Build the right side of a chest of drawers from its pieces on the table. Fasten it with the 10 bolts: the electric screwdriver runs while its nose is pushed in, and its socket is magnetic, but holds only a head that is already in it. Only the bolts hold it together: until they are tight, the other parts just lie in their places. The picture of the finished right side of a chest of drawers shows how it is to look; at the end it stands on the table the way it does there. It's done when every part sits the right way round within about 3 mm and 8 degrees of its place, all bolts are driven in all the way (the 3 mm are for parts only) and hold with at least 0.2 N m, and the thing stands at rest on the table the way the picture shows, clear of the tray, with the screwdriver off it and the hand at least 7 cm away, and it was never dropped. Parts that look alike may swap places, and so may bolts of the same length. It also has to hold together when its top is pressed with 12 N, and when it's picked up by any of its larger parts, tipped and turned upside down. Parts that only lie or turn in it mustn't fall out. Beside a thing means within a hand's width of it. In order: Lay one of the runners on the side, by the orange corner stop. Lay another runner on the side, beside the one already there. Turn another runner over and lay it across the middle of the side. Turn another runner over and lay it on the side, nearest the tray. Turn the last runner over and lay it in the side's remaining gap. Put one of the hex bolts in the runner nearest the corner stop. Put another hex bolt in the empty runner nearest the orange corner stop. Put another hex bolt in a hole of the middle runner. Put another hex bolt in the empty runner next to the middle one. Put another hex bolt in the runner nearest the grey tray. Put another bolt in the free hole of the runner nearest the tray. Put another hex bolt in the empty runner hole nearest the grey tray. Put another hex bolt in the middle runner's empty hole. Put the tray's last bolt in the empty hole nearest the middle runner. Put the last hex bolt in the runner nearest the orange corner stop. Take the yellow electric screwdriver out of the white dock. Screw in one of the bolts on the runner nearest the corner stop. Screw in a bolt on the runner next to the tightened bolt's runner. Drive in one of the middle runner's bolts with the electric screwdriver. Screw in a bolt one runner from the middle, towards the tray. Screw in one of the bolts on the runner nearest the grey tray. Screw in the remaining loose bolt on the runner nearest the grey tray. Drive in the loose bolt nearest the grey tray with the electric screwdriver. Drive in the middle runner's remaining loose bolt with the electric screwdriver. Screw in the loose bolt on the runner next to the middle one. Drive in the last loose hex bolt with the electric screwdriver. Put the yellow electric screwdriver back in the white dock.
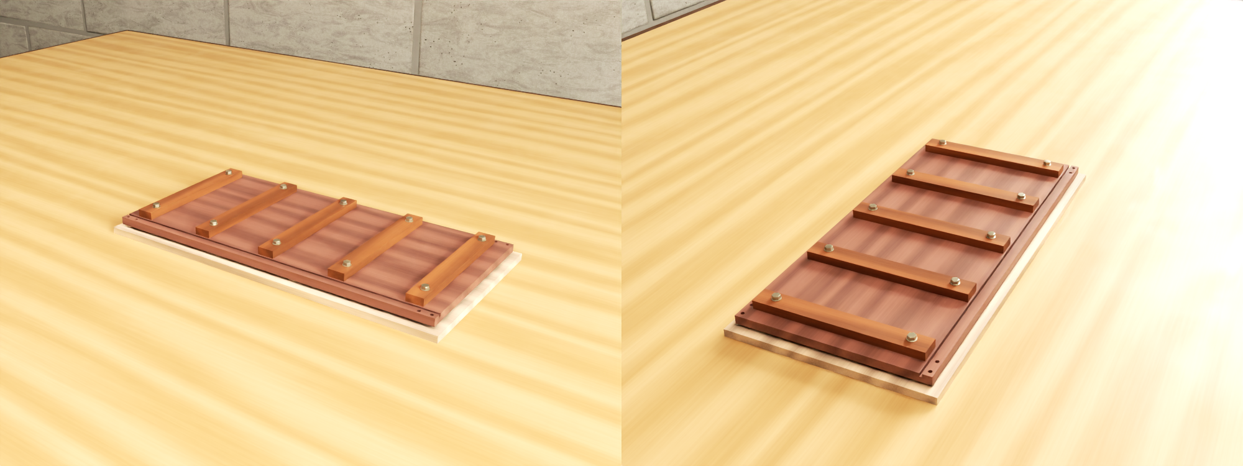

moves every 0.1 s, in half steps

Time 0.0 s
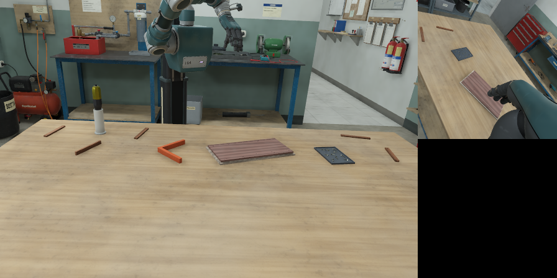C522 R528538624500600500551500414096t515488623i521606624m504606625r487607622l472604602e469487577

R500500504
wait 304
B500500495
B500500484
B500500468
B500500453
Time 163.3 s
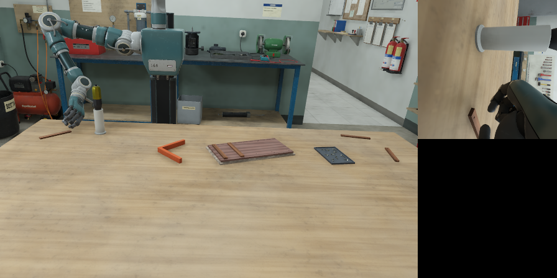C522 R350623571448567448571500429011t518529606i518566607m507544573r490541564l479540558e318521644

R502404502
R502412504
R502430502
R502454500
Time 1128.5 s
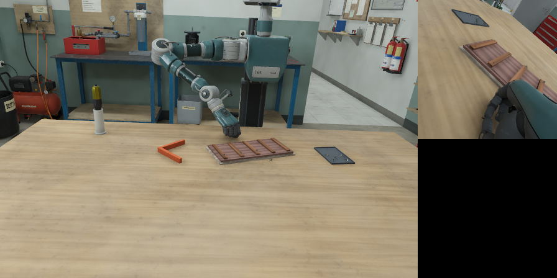C522 R530630576516599505564494423000t518540606i519554608m507544574r490540566l479539560e447547633

Rt500503500i500497500
Rt500501500i500499500
Rt500501498i500498498m500500499r500500499l500500499
Rm500500497r500500497l500500498
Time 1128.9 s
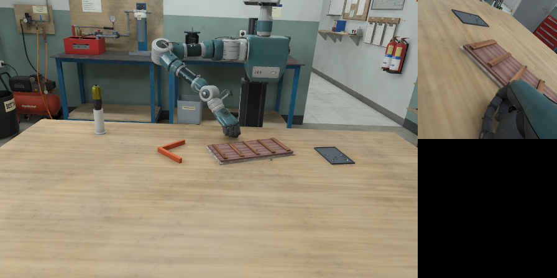C522 R530630575516599505564494423000t517540606i519553608m507544574r490540566l479539559e447547633

Rt501502498i501497498l500500497
R502500502m500500497r500500497
Rm500500497r500501498l500501498
Rt500503499r499501498l500501498
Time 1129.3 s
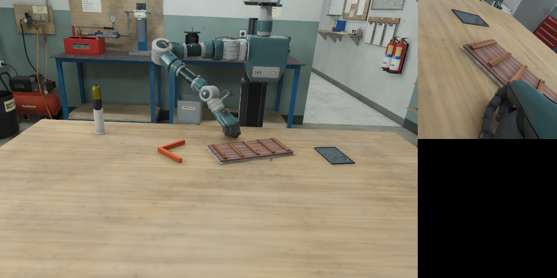C522 R530630575516599505564494423000t518539606i520552608m507544570r490541562l479540556e447547633

Rm500500498
hold
hold
Rt500502499
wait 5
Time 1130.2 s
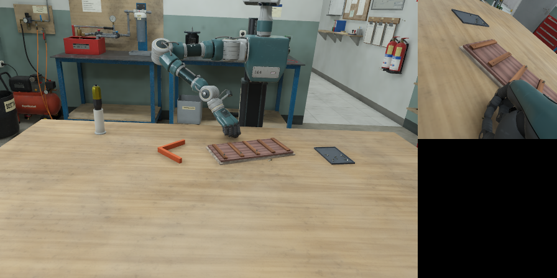C522 R530630576516599505564494423000t518540606i520553608m507544569r490541561l478540555e447547633

hold
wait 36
Rt500502500
hold
hold
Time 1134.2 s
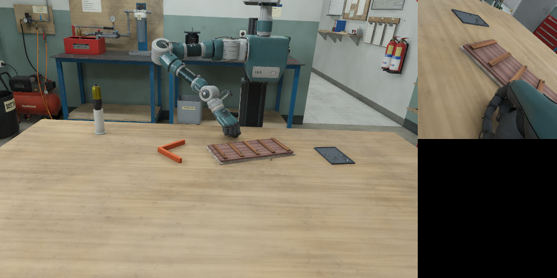C522 R530630576516599505564494423000t518540606i520553608m507544569r490541561l478540555e447547633

hold
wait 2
R502498502
R502496502t500501500i500498499
R508482497498498504500m500500501r500500501l501500501
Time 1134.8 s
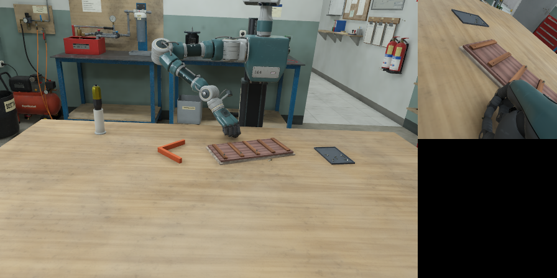C522 R530630575516599505564494423000t518540606i519553608m507544569r490541561l478540555e447547634

R515462491495496508500
R530444474485488517500m500500502l500499501
R545436455474480528500r500500501l500499501
R556442440466474536500
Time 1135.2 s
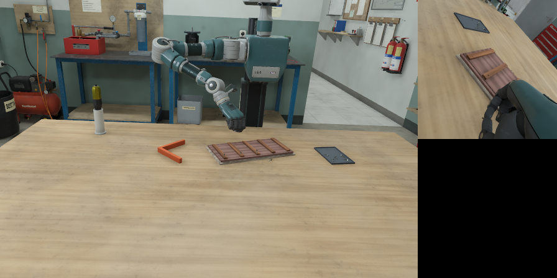C522 R533622572508600499568494427000t518540607i519553608m507544570r490541562l479540556e449545628

R560454434461472539500
R560468434459472539500m500500501e552482406
R558478436456474537500r500500501l500500501
R558484436454474533500
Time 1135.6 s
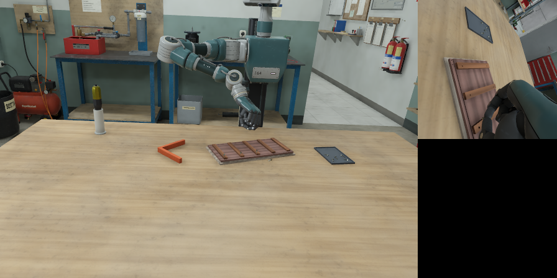C522 R545613555482593468584497445000t518540607i519553608m507543571r490541563l479539557e459541608

R558488438452472529500
R558498440450472527500
R556506440448472526500
R554518440447474524500e549544457
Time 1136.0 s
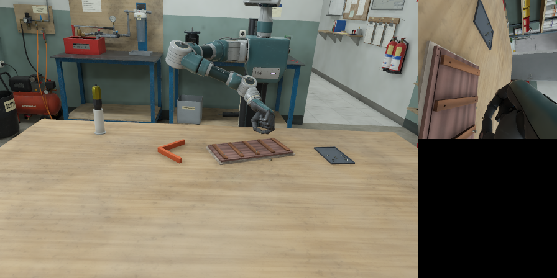C522 R557611541475572435593499463000t518540607i519553608m507544571r490541564l478539558e470546596

R550528443449474519500
R539538455461480515500
R526540470474486508500
R513534487486492503500
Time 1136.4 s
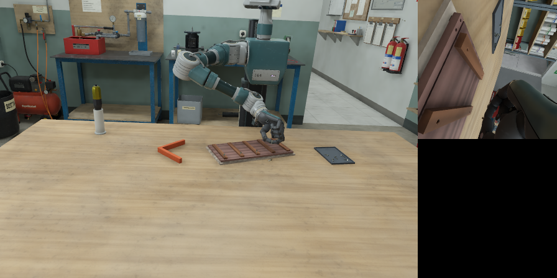C522 R565617531479549415597500476000t518540607i519553608m507544571r490541564l478539558e478556590

hold
R502502502498500500500
hold
hold
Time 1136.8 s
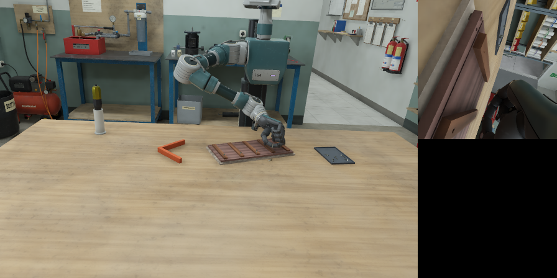C522 R566619530480546414597500478000t518540607i519553608m507544571r490541564l478539558e479559590

R500500502
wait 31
Ri500499499
hold
hold
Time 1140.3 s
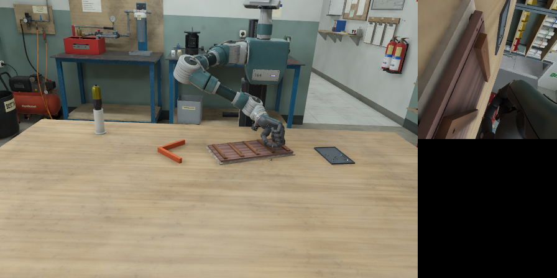C522 R565619530480547414597500478000t518540607i519553608m507544571r490541564l478539558e478559590

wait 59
R502500502
R502504500
R502508500
R502508502
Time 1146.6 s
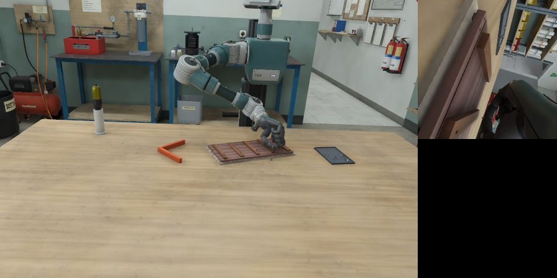C522 R565620530480546414597500477000t518540607i519553608m507544571r490541564l478539558e479559590

R502508504
R502506502
hold
R502500502
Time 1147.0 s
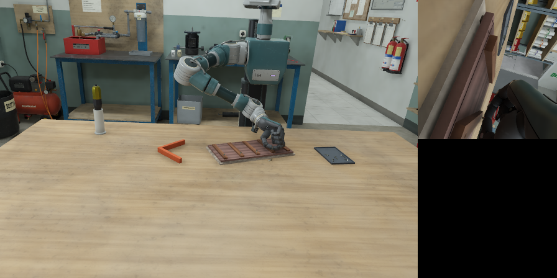C522 R566622530480547414597500478000t518540607i519553608m507544571r490541564l478539558e479560590

R502500502
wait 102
R500498502
hold
hold
hold
hold
hold
hold
hold
hold
hold
hold
hold
hold
hold
hold
hold
hold
hold
hold
hold
hold
hold
hold
hold
hold
hold
hold
hold
hold
hold
hold
hold
hold
hold
hold
hold
hold
hold
hold
hold
hold
hold
hold
hold
hold
hold
hold
hold
hold
hold
hold
hold
hold
hold
hold
hold
hold
hold
hold
hold
hold
hold
hold
hold
hold
hold
hold
hold
hold
hold
hold
hold
hold
hold
hold
hold
hold
hold
hold
hold
hold
hold
hold
hold
hold
hold
hold
hold
hold
hold
hold
hold
hold
hold
hold
hold
hold
hold
hold
hold
hold
R502500502
hold
R500502502
hold
hold
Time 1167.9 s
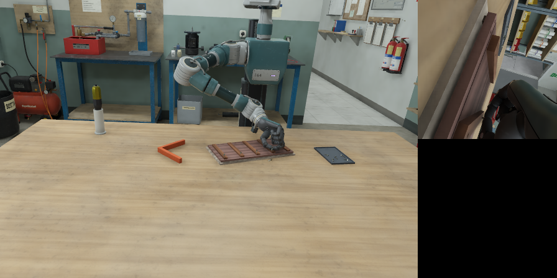C522 R565622530480547414597500478000t518540607i519553608m507544571r490541564l478539558e479561590

hold
hold
hold
hold
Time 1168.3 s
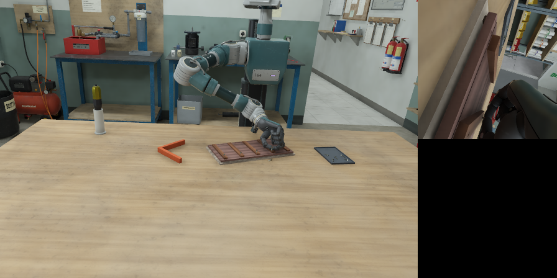C522 R565622530480547414597500478000t518540607i519553608m507544571r490541564l479539558e479561590

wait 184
R502498502
R502494502
R502490502
R502488502
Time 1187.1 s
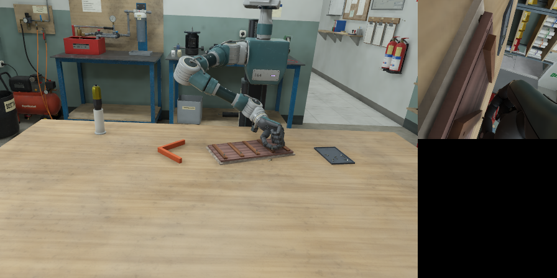C522 R565621530480547414597500478000t518540607i519553608m507544571r490541564l479539558e479560590

R502490502
hold
hold
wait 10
R502496502
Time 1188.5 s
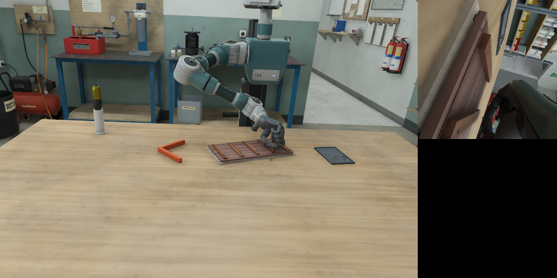C522 R565620530480547414597500478000t518540607i519553608m507544571r490541564l479539558e478559590

R500488504502500500500
R493472513508504497500
R484460525520510495500
R471458542533518490500e471440518
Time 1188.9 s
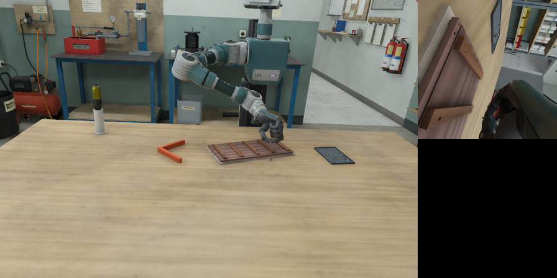C522 R563615533478555419596500473000t518540607i519553608m507544571r490541564l479539558e476555591

R460464557545524483500
R452476565549526479500
R451490569551526477500
R448496566550526475500
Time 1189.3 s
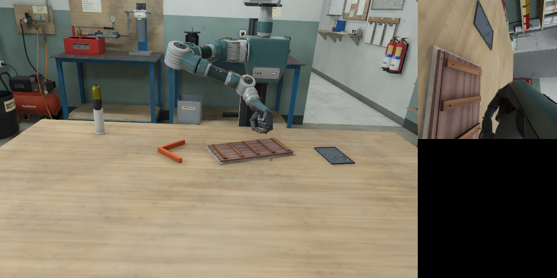C522 R553612547476581446590498456000t518540607i519553608m507544571r490541564l479539558e467546599

R448502566548528471500
R448510566546528469500
R448518566544528467500
R446524566542528465500
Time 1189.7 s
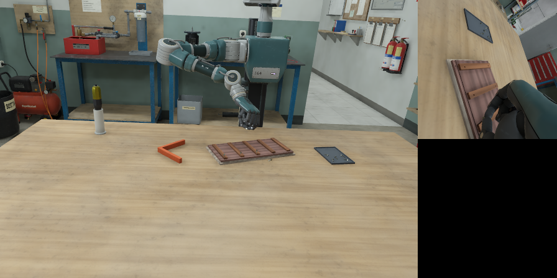C522 R544614560487596475581496441000t518540607i519553608m507544571r490541564l479539558e456544613

R446532568540528463500
R448540566537526461500
R454548557532524466500
R468548538520518477500
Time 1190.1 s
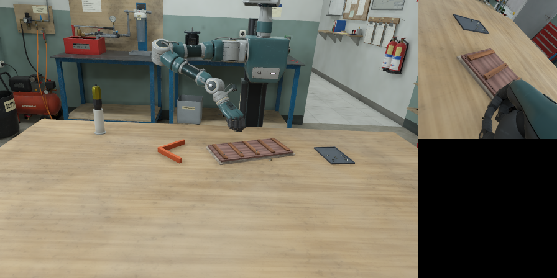C522 R533624574512599502566494425000t518540607i519553608m507544571r490541564l479539558e447548632

R486540523511510487500i500499500
R497524508
R500508504502500500500
hold
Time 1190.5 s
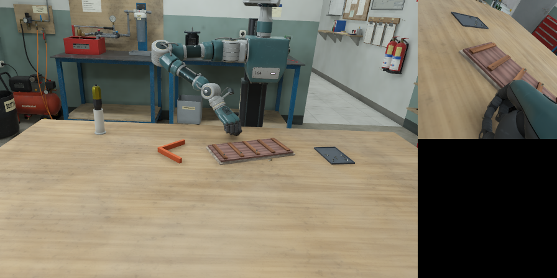C522 R532628576516599505563494423000t518540607i519552608m507544571r490541564l479539558e446549635

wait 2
R502500502
R502504500
R502508500
R502510500
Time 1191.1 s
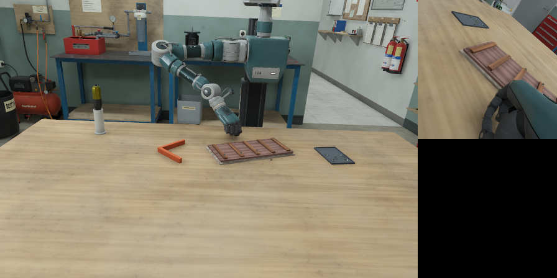C522 R532629576515599505564494423000t518540607i519552608m507544571r490541564l479539558e446549634

R500510502
R500510502
R502510502
R502500502
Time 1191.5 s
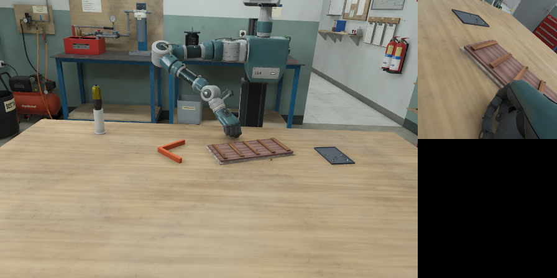C522 R531630576516599505564494423000t518540606i519553608m507544571r490541564l479539558e447550634

hold
hold
Ri500498499
hold
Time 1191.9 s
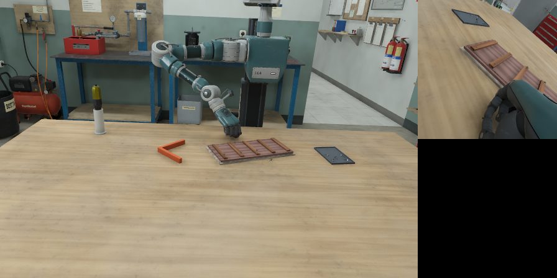C522 R531630576515599505564494423000t518540607i519553608m507544571r490541564l479539558e447550634

hold
hold
Ri500499500
Rt500499500i500501500
hold
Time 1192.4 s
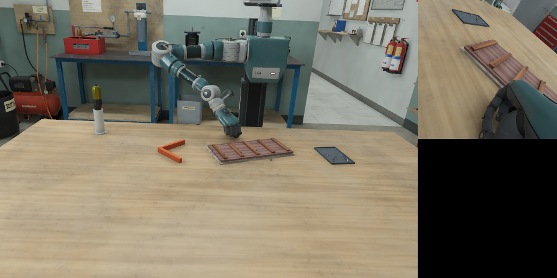C522 R531630576515599505564494423000t518540607i519553608m507544571r490541564l479539558e447550634

Rt500498500i500502500
Rt500496500i499505500m500500501r500500501
Rt500497500m500500502l500500501
Rr500499502
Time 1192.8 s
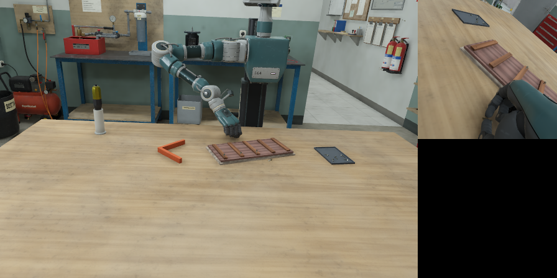C522 R531630576515599505564494423000t518537607i518557608m507543572r490541564l479539558e447550634

Rm499500502l500500502
hold
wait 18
R502498500
R500490498
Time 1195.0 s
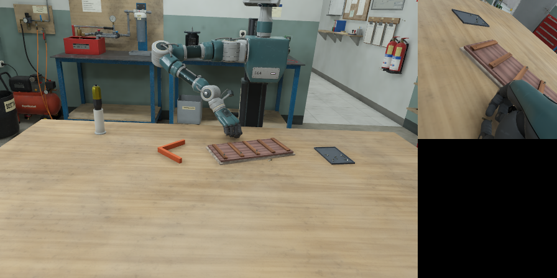C522 R531630576515599505564494423000t518536607i518558608m506543574r490540566l478539560e447550634

R493480492
R489476491500500498500
R485482489
R491490493
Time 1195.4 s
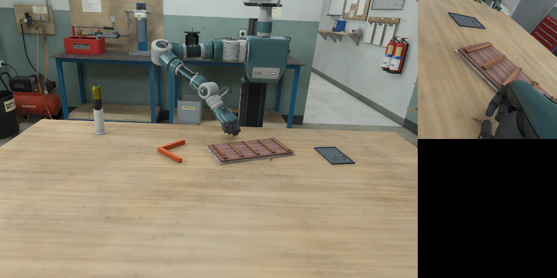C522 R529626573516598505564494423000t518536607i518558608m506543574r490540566l478539560e446548636

hold
hold
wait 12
R504502504
R506504506498502500500
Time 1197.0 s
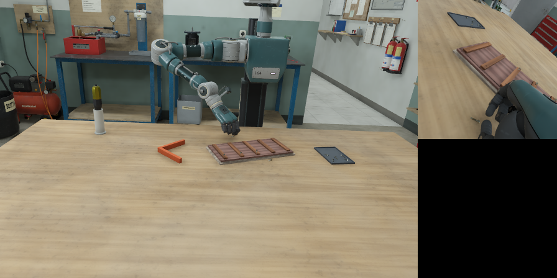C522 R529626573516599505564494423000t518536607i518558608m506543574r490540566l478539560e446548636

R509506509498504502500
R511504511
R511504509500504500500
R509504507500504500500
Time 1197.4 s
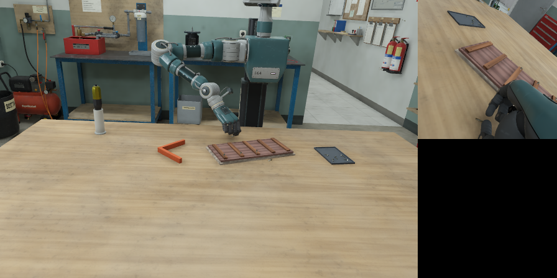C522 R530627575516599504562494422000t518536607i518558608m506543574r490540566l478539560e446549636

R509506507
R507508508
R504510506
R502512504
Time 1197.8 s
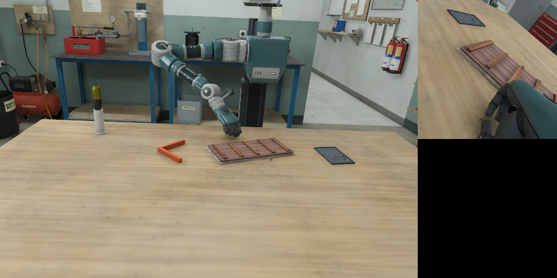C522 R531629576516599504561494421000t518536607i518558608m506543574r490540566l478539560e446550636

R502510502
R504508502
R502508502
R502500502
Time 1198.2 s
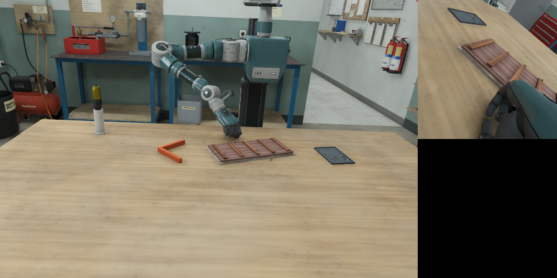C522 R531630576516599504561494421000t518536606i518558608m506543574r490540566l478539560e446550635

hold
hold
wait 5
Rt500501500i501497499
Rt500504500i501494499
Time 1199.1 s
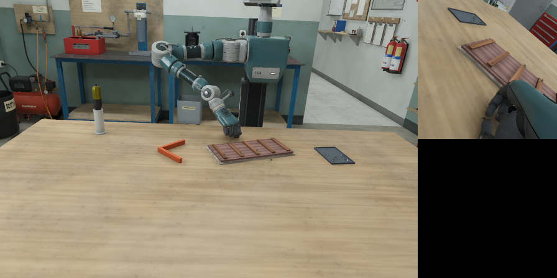C522 R531630576516599504561494421000t518537606i519557608m506543574r490540566l478539560e446550635

hold
Ri500495500
Rt500503500
Rt500499500i500499500
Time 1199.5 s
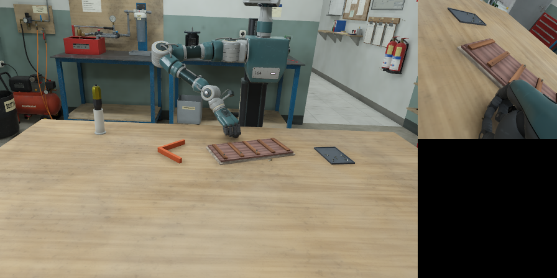C522 R531630576516599504561494421000t518540607i519553608m506543574r490540566l478539560e446550635

Rt500501498i500498498m500500499r500500499l500500498
Rm500500497r500500497
Rt500502499i500497499l501500497
Rm500500497r500500497
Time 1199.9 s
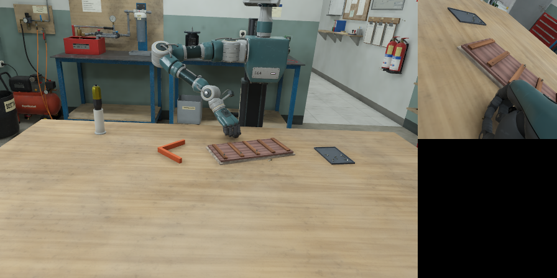C522 R531630576516599504561494421000t518539606i519552608m506543571r490540563l479539557e446550635

Rm500500497r500501498l500501498
Rt500503499r500501498
Rl500501499
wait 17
Rt501502499
